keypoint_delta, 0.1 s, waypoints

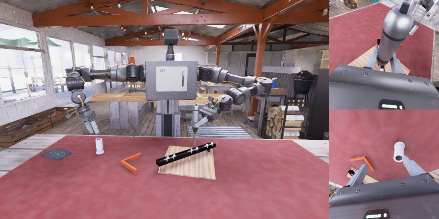R -408 368 976, 34 94 -5, -61 26 74, 100. L 163 306 922, -82 48 -32, -37 0 93, 35. Base. Camera 527, 0 24 97, 100 0 0

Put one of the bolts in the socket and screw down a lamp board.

R454514502461519482498493524 L500500500513499468487499532 B500500500
